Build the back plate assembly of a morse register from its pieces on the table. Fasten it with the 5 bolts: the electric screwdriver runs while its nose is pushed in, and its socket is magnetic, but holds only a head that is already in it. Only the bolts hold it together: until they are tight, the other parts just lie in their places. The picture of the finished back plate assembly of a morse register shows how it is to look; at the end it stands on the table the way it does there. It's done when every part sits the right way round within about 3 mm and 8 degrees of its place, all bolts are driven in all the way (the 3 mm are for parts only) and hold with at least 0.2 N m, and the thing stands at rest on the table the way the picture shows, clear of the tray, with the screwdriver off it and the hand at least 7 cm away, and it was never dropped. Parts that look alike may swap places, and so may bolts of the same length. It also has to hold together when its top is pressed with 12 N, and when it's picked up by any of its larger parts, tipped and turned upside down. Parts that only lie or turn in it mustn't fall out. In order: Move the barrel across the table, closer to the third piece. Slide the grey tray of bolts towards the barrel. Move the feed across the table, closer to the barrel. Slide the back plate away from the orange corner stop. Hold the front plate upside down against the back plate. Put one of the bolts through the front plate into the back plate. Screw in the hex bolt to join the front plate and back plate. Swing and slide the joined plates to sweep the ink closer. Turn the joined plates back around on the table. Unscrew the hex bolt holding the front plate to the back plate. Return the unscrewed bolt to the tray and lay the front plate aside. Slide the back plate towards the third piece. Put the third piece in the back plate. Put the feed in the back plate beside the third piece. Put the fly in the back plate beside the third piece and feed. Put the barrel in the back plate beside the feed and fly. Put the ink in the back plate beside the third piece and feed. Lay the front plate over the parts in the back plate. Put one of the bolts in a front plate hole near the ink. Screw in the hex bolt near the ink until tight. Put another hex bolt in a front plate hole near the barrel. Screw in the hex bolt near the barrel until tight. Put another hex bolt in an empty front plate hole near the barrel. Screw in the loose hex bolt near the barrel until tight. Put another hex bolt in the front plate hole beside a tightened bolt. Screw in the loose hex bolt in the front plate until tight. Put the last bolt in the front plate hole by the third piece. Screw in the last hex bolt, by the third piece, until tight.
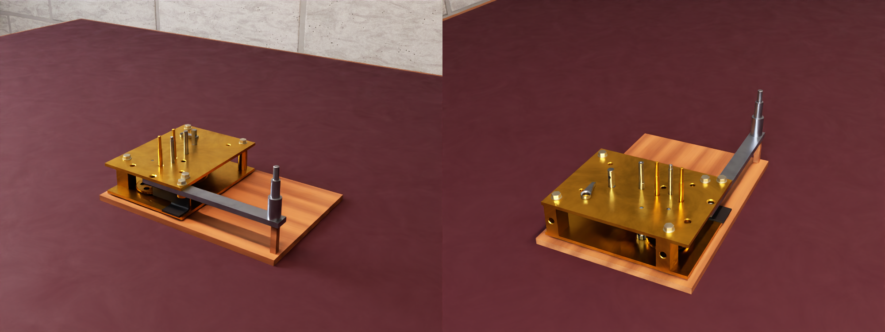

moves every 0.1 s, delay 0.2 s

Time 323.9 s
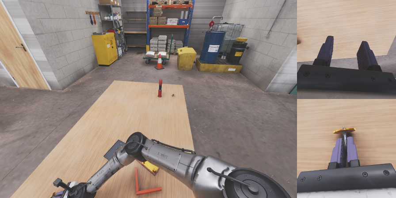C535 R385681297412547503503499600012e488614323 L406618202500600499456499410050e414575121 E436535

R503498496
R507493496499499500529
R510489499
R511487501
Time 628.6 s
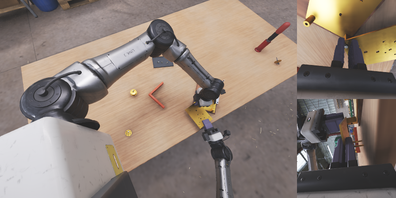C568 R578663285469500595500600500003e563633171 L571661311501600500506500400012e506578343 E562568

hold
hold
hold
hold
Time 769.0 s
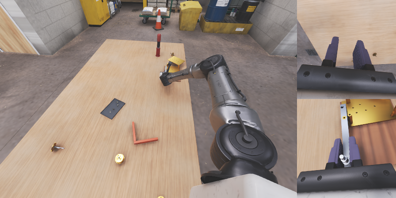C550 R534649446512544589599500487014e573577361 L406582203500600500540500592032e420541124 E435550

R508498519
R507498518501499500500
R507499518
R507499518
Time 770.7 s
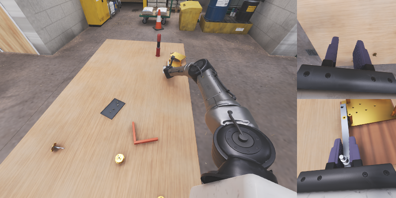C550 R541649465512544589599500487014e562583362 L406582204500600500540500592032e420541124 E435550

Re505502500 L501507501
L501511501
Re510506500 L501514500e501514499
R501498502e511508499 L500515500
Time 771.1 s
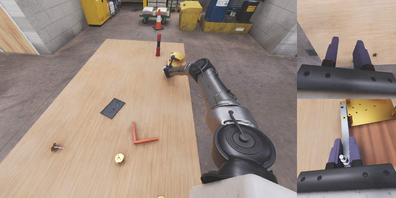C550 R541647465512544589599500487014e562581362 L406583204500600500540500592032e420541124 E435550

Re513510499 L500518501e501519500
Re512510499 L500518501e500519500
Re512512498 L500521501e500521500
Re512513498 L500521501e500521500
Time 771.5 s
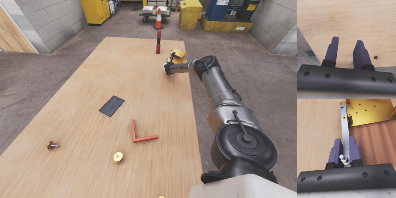C550 R541640465512544589599500487014e567577362 L406583204500600500540500592032e420540124 E435550

Re512514498 L501521501e500522500
Re511515498 L501520500e501521499
Re510515498 L500520500e500520499
Re509514498 L500519501e500518500
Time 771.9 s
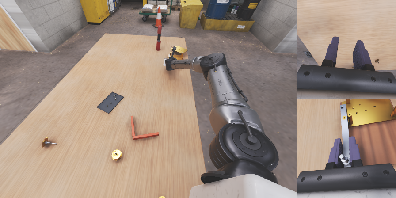C550 R541631465512544589599500487014e572574361 L406582204500600500540500592032e420540124 E435550

Re507512498 L500517501
Re506511498 L501514501
Re504509499 L501511501
R501500502 L500508501
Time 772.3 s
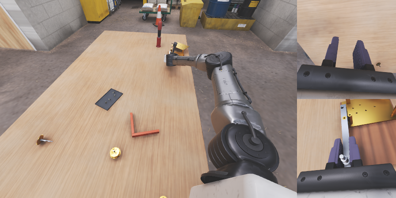C550 R541623465512544589599500487014e576572360 L406583203500600500540500592032e420541124 E435550

L500505501
hold
hold
hold
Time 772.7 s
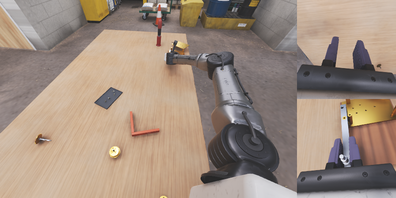C550 R541622465512544589599500487014e577573360 L406583204500600500540500592032e420541124 E435550

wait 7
R502499505
R503499509
R504500511
R504500511500500500500
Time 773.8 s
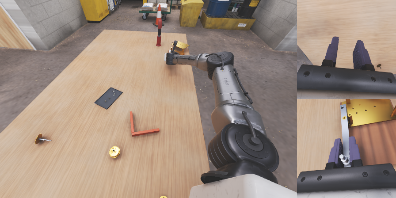C550 R541622466512544589599500487014e577573360 L406584203500600500540500592032e420542124 E435550

R503499511
R503499510
R503499510500500500500
R503500510
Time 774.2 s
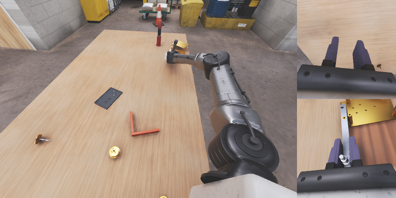C550 R543622470512544589599500487014e573573361 L406584204500600500540500592032e420542124 E435550

R503500511
R503499511
R502499511
R502499511
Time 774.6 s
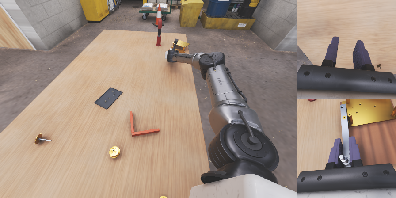C550 R544622473512544589599500487014e569574362 L406584204500600500540500592032e420542124 E435550

R501499511
R502499511
R502499510
R501499510
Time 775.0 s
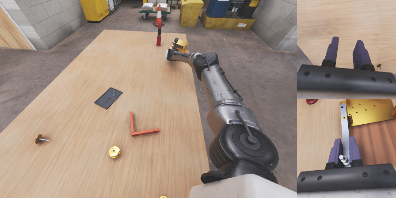C550 R545622477512544589599500486014e563576363 L406584204500600500540500592032e420542124 E435550

R501499511
R500498510
R500498507
hold
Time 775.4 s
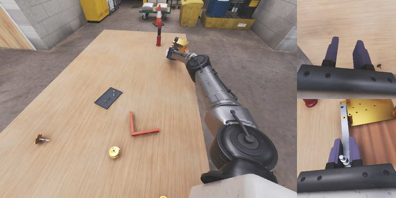C550 R545622481512544589599500486014e556579363 L406584204500600500540500592032e420542124 E435550

hold
hold
hold
hold
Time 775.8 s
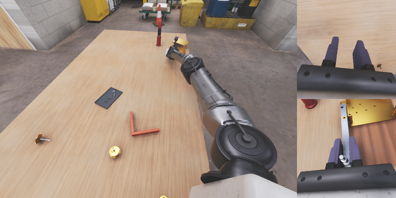C550 R545622482513544589599500486014e552581363 L406584203500600500540500592032e420542124 E435550

hold
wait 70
R500499501500498500500
R500499499500497500500
R500499497501496500500
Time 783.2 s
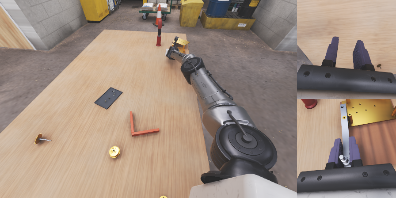C550 R545622482513544589599500486014e552581363 L406584203500600500540500592032e420542124 E435550

R499500496501495500500
R498500495500495500500
R496500495500496500500
R495500494500496500500
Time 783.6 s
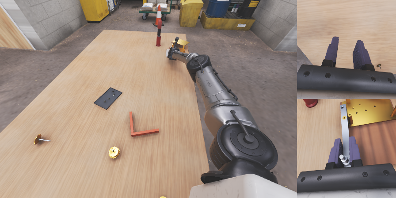C550 R546622481510544589599500489014e557578363 L406584204500600500540500592032e420542124 E435550

R496500494500496501500
hold
hold
hold
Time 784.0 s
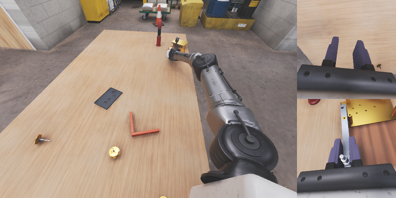C550 R546622479507543590600500493014e563576363 L406584204500600500540500592032e420542124 E435550

hold
hold
hold
hold
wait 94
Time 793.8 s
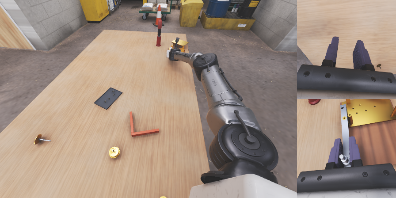C550 R546622479507543590600500493014e564576362 L406584204500600500540500592032e420542124 E435550

hold
hold
hold
hold
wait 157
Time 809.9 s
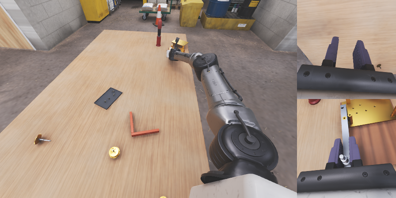C550 R546622479507543590600500493014e564576362 L406584204500600500540500592032e420542124 E435550

hold
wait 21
R496501498499498500500
R495501497499497500500
R494501495
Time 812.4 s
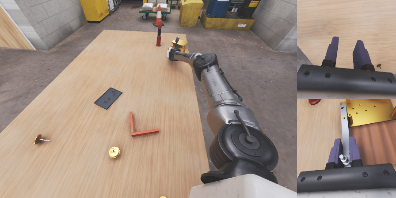C550 R546622479507543590600500493014e564576362 L406584204500600500540500592032e420542124 E435550

R492501493
R492501494
R493501496
R493501496
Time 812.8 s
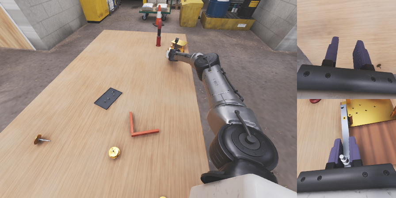C550 R545622477506543590600500494014e565576362 L406584204500600500540500592032e420542124 E435550

R492501495
R492501495
R492501495
R492501495
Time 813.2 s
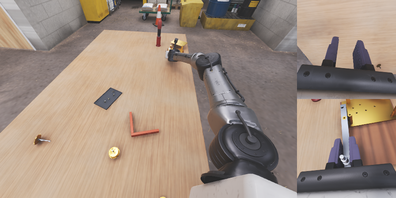C550 R543622476506544590600500494014e567575362 L406584204500600500540500592032e420542124 E435550

R491501495
R491501495
R492501496
R492501496
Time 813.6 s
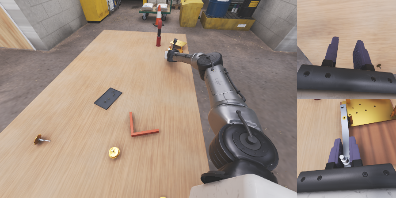C550 R542622475506544590600500494014e567575362 L406584204500600500540500592032e420542124 E435550

R491501495
R491501495
R492501496
R493501496
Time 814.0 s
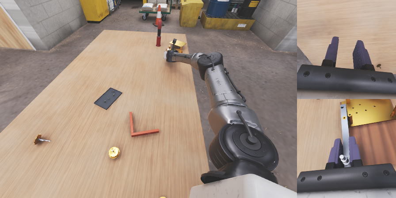C550 R540622474506544590600500493014e568575362 L406584204500600500540500592032e420542124 E435550

R492501495
hold
R494501497
hold
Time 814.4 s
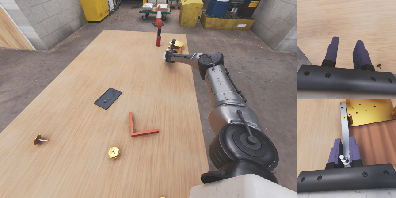C550 R538622473506544590600500493014e568574362 L406584204500600500540500592032e420542123 E435550

hold
hold
hold
hold
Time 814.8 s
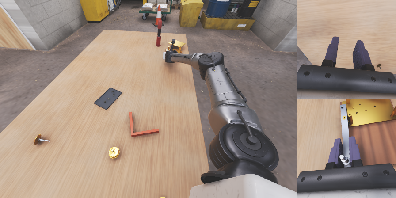C550 R538622472506544590600500494014e568574362 L406584204500600500540500592032e420542124 E435550

hold
hold
hold
hold
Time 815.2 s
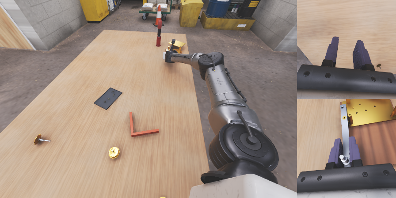C550 R538622472506544590600500494014e568574362 L406584204500600500540500592032e420542124 E435550

hold
hold
hold
hold
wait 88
